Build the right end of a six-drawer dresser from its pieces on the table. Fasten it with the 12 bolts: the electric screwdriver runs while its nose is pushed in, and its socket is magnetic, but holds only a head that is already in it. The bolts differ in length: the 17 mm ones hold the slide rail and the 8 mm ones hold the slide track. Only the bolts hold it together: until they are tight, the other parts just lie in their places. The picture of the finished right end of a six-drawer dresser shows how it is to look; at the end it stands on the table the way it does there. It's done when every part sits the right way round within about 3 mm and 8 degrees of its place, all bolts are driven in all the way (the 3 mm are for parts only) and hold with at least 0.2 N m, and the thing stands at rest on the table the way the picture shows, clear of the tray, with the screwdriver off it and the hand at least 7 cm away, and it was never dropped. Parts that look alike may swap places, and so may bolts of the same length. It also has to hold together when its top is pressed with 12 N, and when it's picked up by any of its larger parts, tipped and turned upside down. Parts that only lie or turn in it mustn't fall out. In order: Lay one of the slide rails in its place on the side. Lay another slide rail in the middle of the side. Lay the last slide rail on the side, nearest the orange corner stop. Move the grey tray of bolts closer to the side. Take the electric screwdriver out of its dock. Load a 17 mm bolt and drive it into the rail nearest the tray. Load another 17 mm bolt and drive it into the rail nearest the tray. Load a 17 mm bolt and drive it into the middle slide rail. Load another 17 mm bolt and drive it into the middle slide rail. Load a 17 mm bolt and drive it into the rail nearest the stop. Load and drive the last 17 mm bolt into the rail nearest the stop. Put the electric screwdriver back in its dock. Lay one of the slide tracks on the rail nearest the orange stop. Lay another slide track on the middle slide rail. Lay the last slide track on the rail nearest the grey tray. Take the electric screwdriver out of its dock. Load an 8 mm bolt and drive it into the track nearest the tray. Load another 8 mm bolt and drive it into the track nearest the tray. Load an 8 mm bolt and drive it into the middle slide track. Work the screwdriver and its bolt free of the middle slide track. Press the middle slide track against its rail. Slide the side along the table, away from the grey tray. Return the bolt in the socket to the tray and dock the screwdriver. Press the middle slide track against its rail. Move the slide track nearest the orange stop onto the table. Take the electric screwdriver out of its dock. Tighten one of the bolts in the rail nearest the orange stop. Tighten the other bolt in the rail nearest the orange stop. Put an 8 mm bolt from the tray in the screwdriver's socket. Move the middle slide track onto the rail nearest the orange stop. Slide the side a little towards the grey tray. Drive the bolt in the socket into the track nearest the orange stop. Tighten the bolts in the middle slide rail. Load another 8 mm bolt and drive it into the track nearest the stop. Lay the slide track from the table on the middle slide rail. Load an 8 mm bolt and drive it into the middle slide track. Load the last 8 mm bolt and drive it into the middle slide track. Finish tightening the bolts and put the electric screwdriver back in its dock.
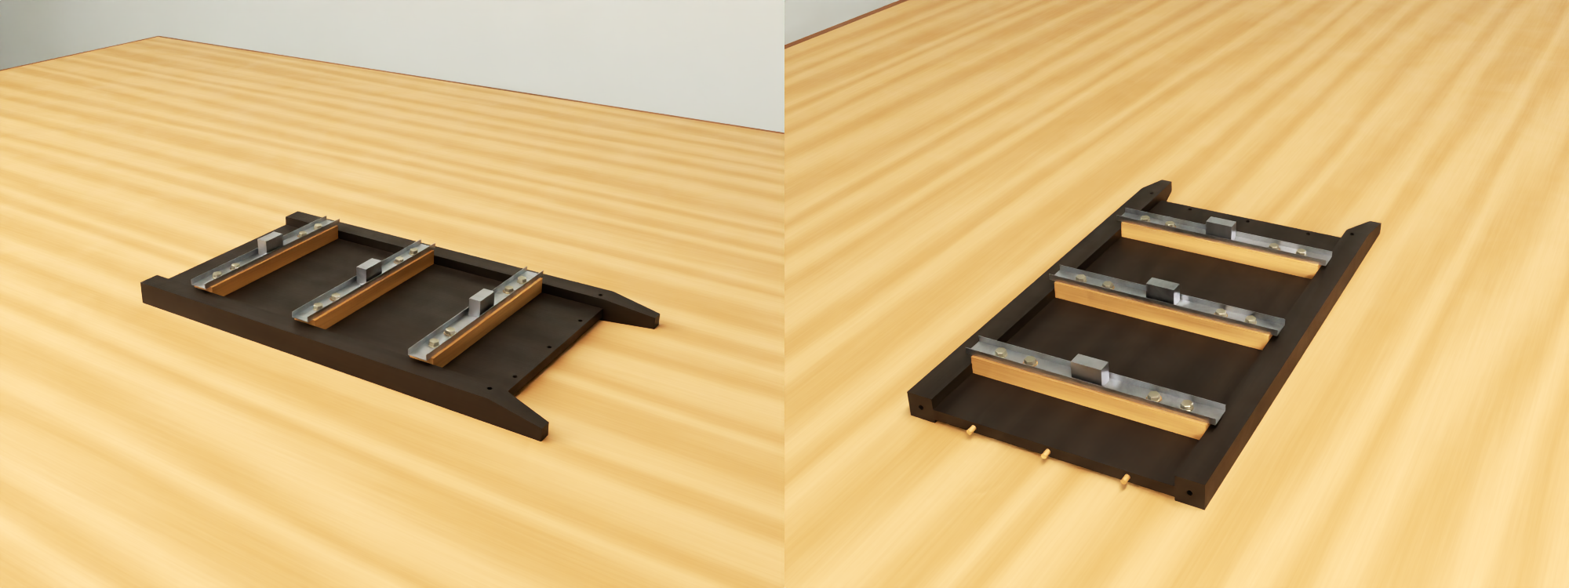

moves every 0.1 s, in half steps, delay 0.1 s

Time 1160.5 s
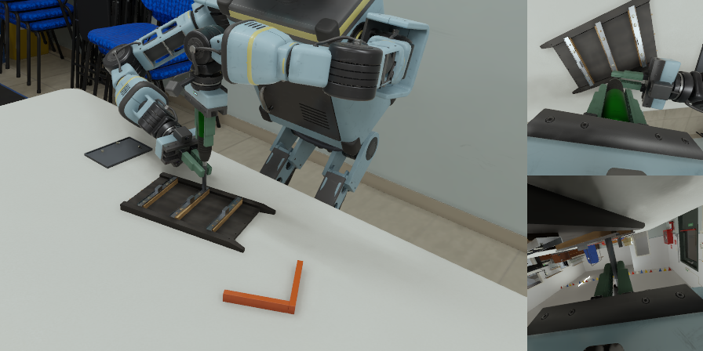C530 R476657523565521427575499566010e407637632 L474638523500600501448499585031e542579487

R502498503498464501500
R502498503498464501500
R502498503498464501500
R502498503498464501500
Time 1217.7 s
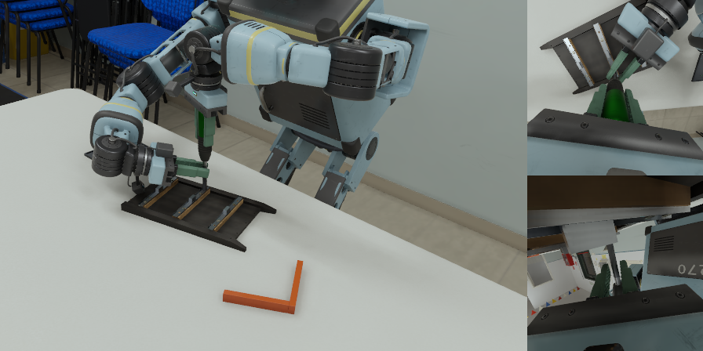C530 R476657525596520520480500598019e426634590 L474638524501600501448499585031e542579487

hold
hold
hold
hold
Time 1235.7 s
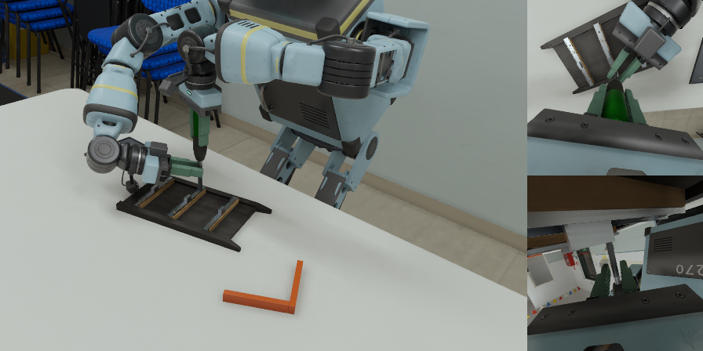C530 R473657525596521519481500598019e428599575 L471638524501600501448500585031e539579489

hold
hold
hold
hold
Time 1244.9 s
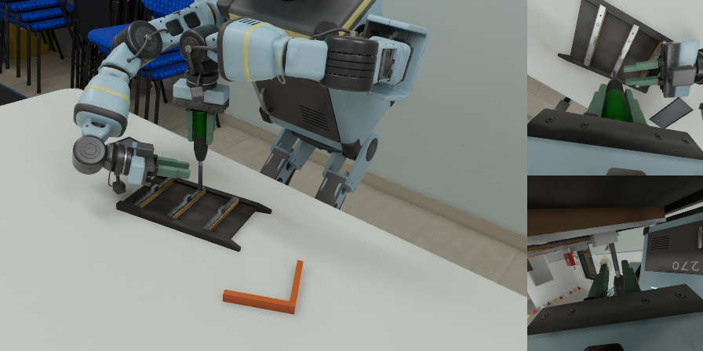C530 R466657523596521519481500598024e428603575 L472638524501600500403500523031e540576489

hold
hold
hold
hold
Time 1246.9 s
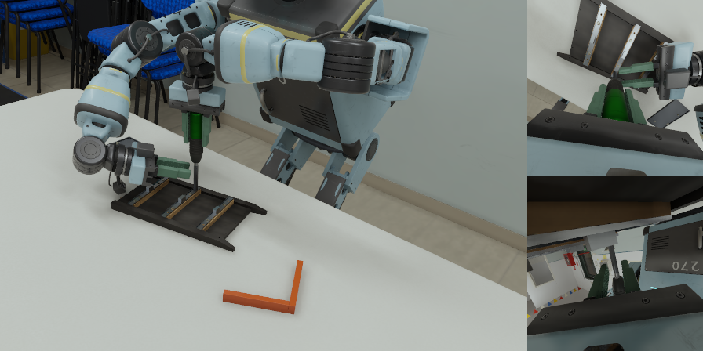C530 R466657523596521519481500598024e428603575 L469639523500600500403500523031e539577489

hold
hold
L500504497
L502502499
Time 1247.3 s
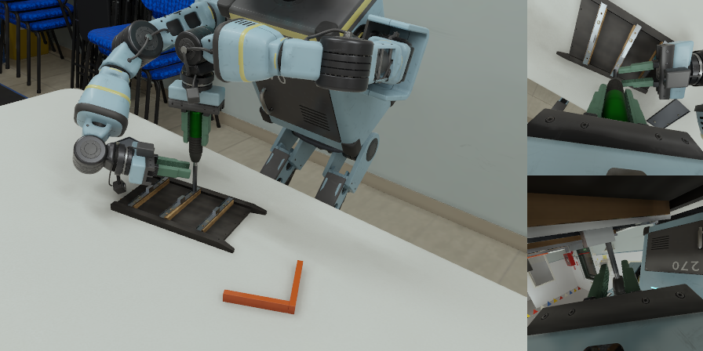C530 R466657523596521519481500598024e428603575 L469639523500600499403500522031e538577490

L504498499
L509498498
hold
hold
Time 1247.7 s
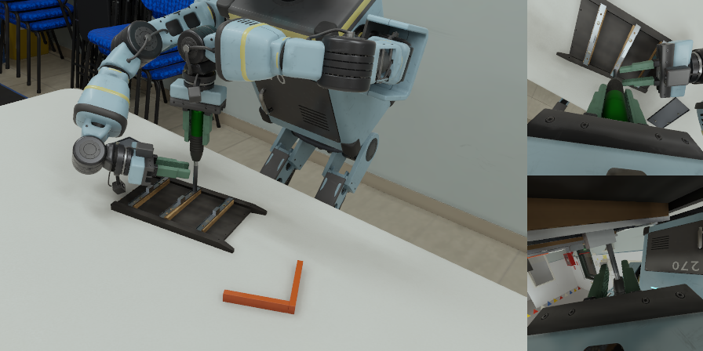C530 R465657523596521519481500598024e428603575 L470639523499600499403499524031e539577489

hold
hold
hold
hold
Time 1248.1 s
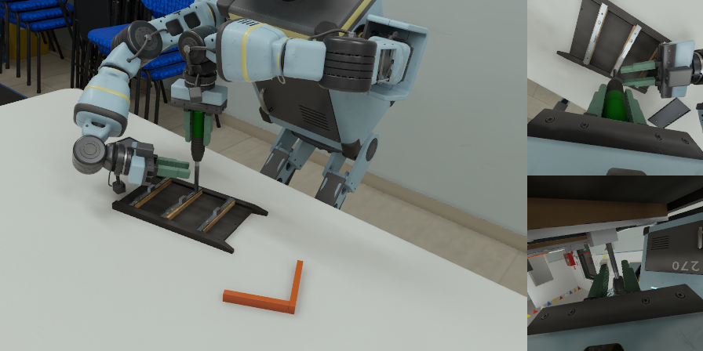C530 R466657523596521519481500598024e428603575 L470639523499600499403499524031e539577489

hold
L500500500
hold
L500502500503500498500
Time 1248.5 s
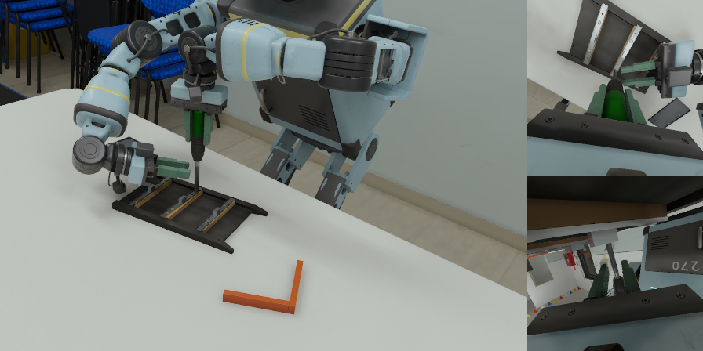C530 R466657523596521519481500598024e428603575 L470639523499600500403500524031e539577489

L500500500
hold
hold
hold
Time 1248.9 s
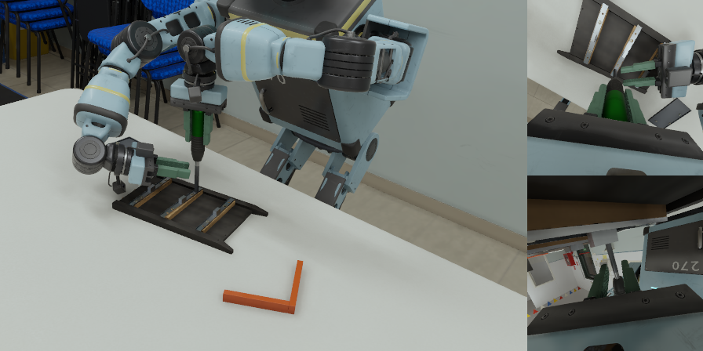C530 R466657523596521519481500598024e428603575 L470639523500600499403500524031e539577489

hold
hold
hold
hold
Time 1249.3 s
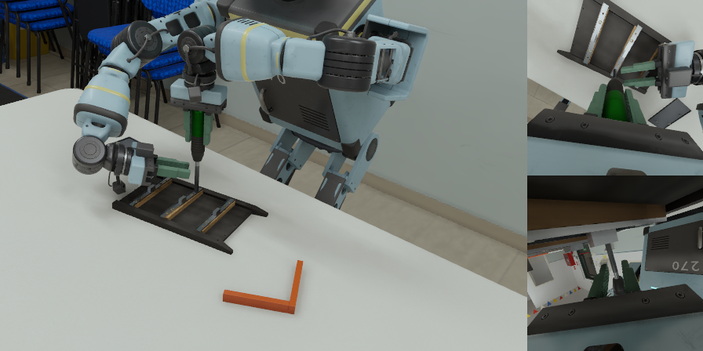C530 R466657523596521519481500598024e428603575 L470639523500600499403500523031e539577489

L501502502503500500500
hold
hold
hold
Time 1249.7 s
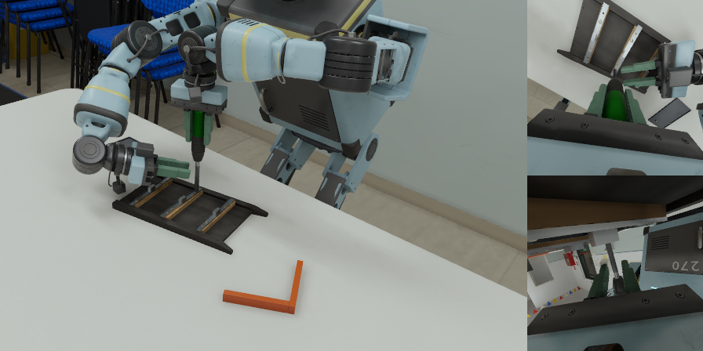C530 R466657523596521519481500598024e428603575 L471639523500600500403500524031e539577489

hold
hold
hold
hold
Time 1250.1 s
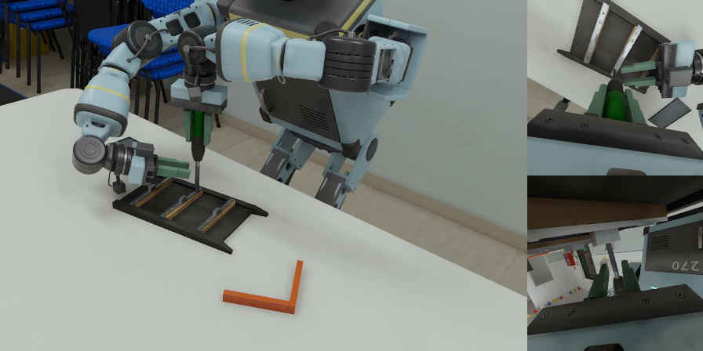C530 R466657523596521519481500598024e428603575 L471639523500600500403500524031e539577489

hold
hold
hold
hold
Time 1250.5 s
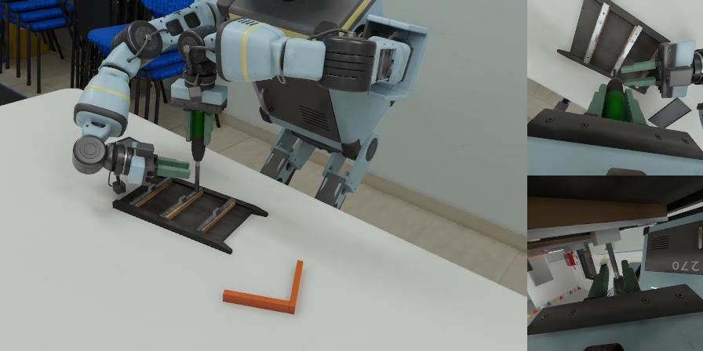C530 R466657523596521519481500598024e428603575 L471639523500600500403500524030e539577489

hold
hold
hold
hold
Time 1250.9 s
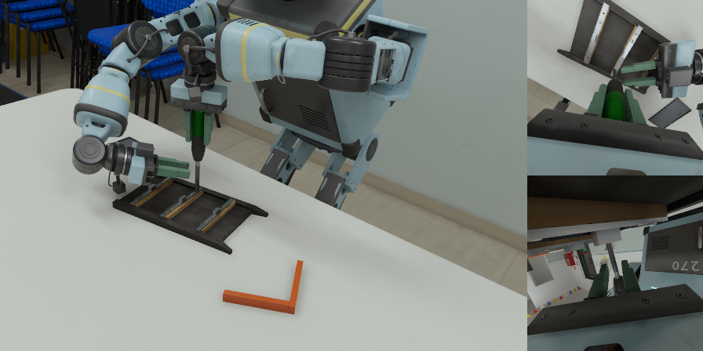C530 R466657523596521519481500598024e428603575 L471639523500600500403500524031e539577489

hold
hold
hold
L498500501
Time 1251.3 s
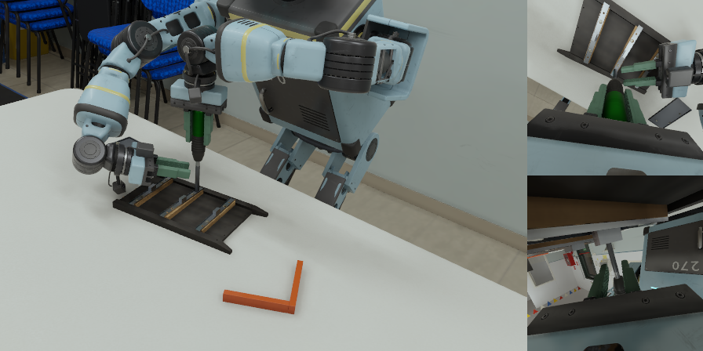C530 R466657523596521519481500598024e428603575 L471639523500600500403500524031e539577489

hold
L500502500
L500500500
hold
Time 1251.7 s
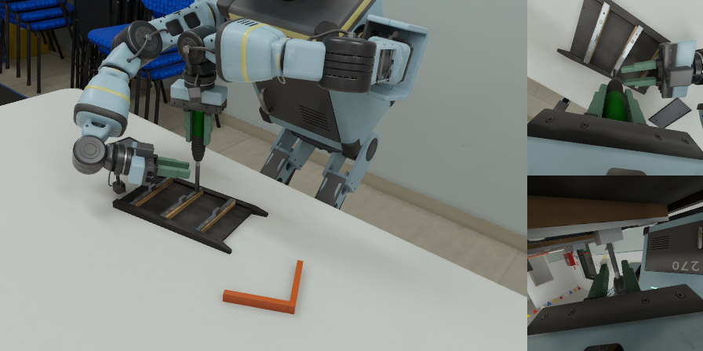C530 R466657523596521519481500598024e428603575 L471639523500600500403500524030e539577489

hold
hold
hold
hold
